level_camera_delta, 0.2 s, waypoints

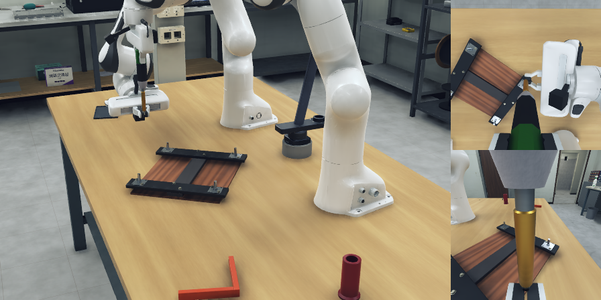R -273 630 1808, 37 19 -91, -92 0 -38, 3. L -269 442 1799, -2 100 0, -38 0 93, 30. Camera 789, 0 39 92, 100 1 0

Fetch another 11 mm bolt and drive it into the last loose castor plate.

R500498500500500500497 L500506500500500500471
